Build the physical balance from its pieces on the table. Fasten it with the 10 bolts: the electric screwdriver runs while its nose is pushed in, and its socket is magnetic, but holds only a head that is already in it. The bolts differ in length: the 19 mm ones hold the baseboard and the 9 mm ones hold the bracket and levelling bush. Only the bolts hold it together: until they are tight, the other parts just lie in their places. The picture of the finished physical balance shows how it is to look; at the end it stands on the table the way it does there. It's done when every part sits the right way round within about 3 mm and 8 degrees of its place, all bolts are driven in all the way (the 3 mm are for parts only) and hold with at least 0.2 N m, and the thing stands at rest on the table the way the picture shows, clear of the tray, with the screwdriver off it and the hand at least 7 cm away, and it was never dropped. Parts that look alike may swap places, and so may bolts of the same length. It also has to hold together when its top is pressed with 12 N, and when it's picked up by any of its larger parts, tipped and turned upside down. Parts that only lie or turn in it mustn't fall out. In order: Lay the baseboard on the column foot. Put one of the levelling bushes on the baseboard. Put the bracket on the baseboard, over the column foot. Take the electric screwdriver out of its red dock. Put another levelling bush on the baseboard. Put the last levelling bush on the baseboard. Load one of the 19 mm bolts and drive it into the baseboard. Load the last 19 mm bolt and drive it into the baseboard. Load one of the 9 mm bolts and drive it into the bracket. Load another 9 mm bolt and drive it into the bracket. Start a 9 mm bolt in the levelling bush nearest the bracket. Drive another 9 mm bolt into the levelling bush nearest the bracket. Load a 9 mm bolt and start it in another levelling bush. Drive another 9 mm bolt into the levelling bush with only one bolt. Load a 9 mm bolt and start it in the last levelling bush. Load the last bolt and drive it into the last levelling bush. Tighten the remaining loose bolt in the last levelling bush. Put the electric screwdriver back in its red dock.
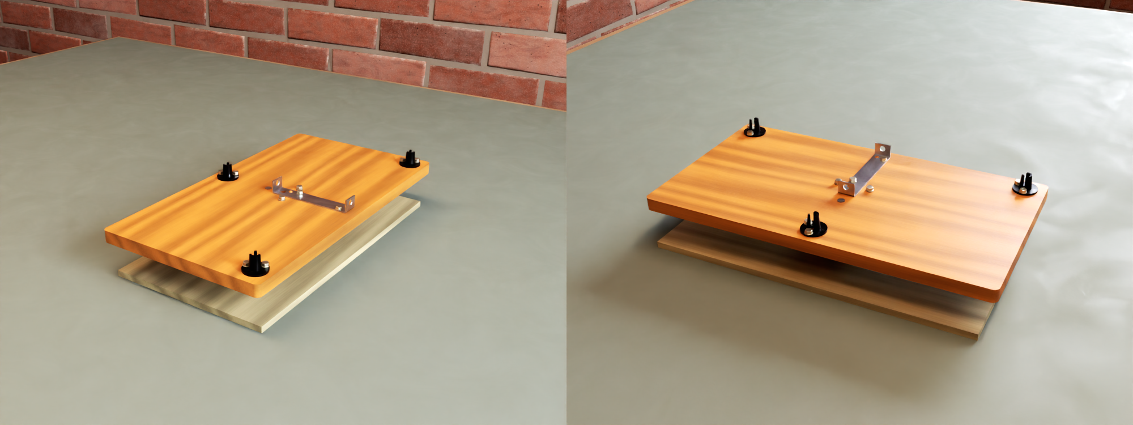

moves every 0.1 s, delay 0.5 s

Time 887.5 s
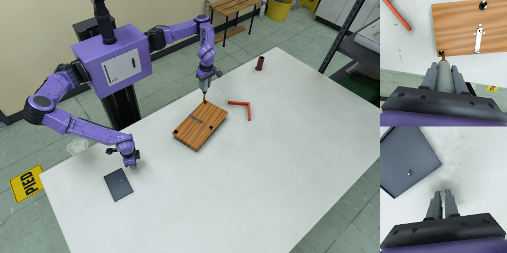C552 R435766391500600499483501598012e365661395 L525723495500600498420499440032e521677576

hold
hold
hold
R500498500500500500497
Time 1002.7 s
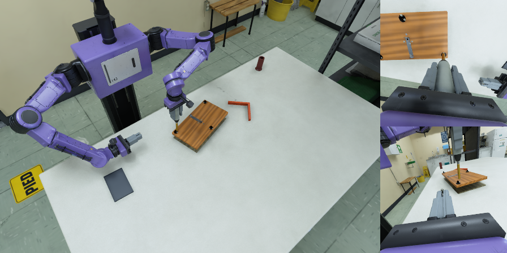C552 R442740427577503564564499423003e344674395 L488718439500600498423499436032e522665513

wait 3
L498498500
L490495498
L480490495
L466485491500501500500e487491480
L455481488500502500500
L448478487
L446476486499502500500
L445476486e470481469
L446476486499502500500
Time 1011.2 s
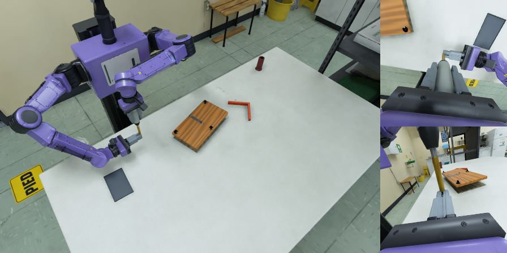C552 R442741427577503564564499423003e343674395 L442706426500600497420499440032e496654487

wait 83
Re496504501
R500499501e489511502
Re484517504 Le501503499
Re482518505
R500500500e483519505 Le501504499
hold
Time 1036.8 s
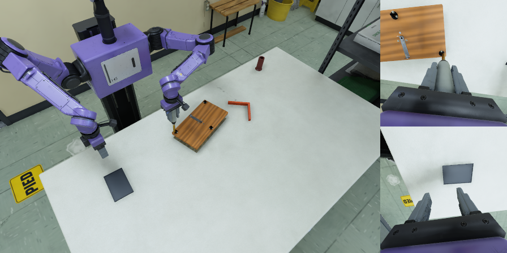C552 R406716385499600502564502423060e345620425 L484722440501600498420499440032e522669512

hold
hold
hold
hold
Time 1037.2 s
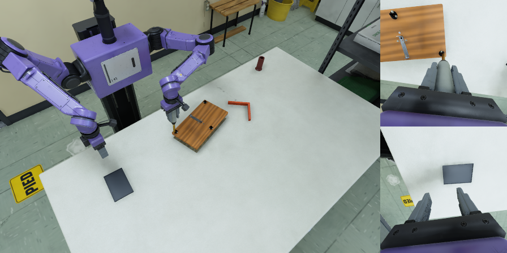C552 R406716385499600502564502423060e345620425 L484723440501600498420499440032e522669512

hold
hold
hold
L500503500
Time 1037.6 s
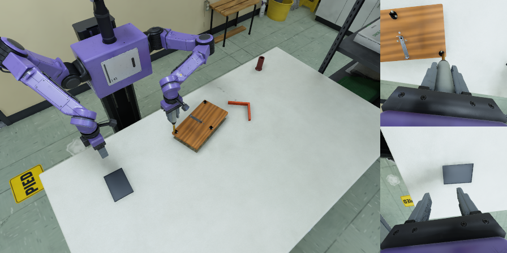C552 R406716385499600502564502423060e345620425 L484723440501600498420499440032e522669512

hold
hold
L500503500
hold
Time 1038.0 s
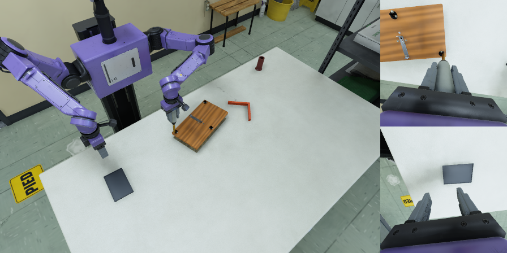C552 R406716385499600502564502423060e345620425 L484723440501600498420499440032e522669512

hold
L500503500
hold
L500504500
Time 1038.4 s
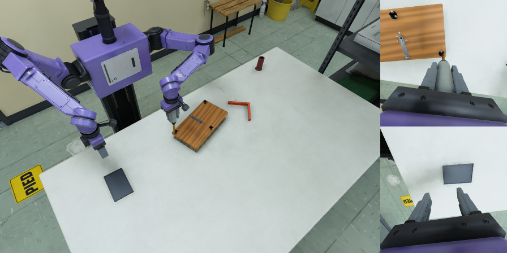C552 R406716385499600502564502423060e345620425 L484723440501600498420499440032e522669512

hold
hold
hold
hold
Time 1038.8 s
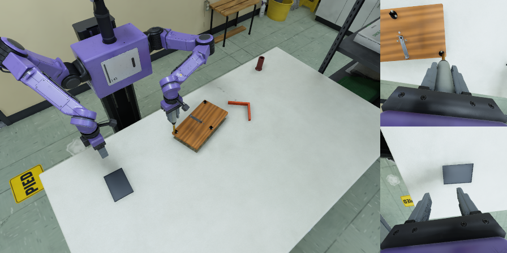C552 R406716385499600502564502423060e345620425 L484723440501600498420499440032e522669512

hold
hold
hold
hold
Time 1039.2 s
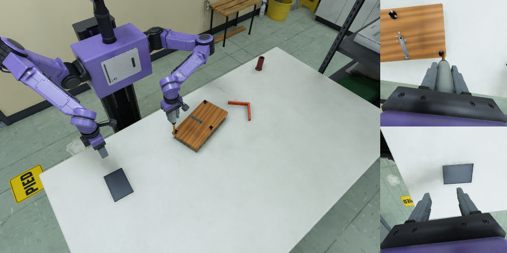C552 R406716385499600502564502423060e345620425 L484723440501600498420499440032e522669512

hold
hold
hold
hold
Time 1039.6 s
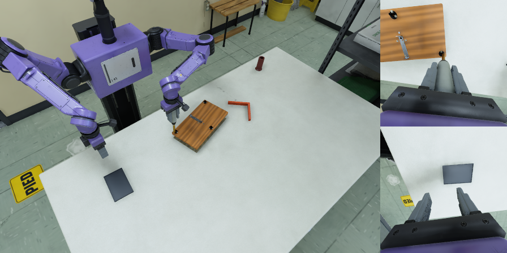C552 R406716385499600502564502423060e345620425 L484723440501600498420499440032e522669512

hold
hold
hold
L500501500500498500500
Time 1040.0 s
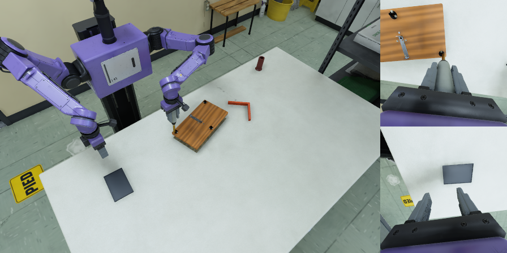C552 R406716385499600502564502423060e345620425 L484723440501600498420499440032e522669512

L500500500500495500500
L500497500500495500500
L500494500
L500491500
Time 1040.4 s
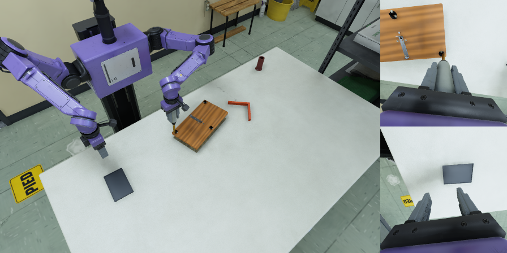C552 R406716385499600502564502423060e345620425 L484723440501600498420499440032e522669512

L500486500
R500499501499500500500 L500487501
L500491501
R500500500
